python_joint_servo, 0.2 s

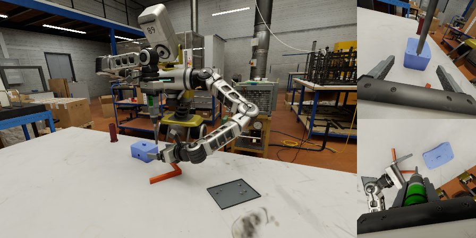R joints 105 -2 -88 84 -75 93 -68, 376 93 251, 1 0 -100, -43 -90 0, 35. L joints 43 50 -68 87 -37 67 -103, 375 103 68, -25 -94 -24, -97 26 1, 100. Torso joints 366. Base. Camera 934 491 406, -86 -44 -28, -44 90 -5
right.servo_j([1.840, -0.029, -1.538, 1.462, -1.310, 1.621, -1.192])
right.gripper.move(0.035)
left.servo_j([0.751, 0.878, -1.193, 1.513, -0.638, 1.169, -1.793])
left.gripper.move(0.100)
torso.move(0.366)
base.move(0.000, 0.000, 0.000)

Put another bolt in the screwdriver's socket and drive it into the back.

right.servo_j([1.820, 0.052, -1.524, 1.542, -1.328, 1.633, -1.397])
right.gripper.move(0.024)
left.servo_j([0.816, 0.842, -1.262, 1.590, -0.782, 1.081, -1.677])
left.gripper.move(0.090)
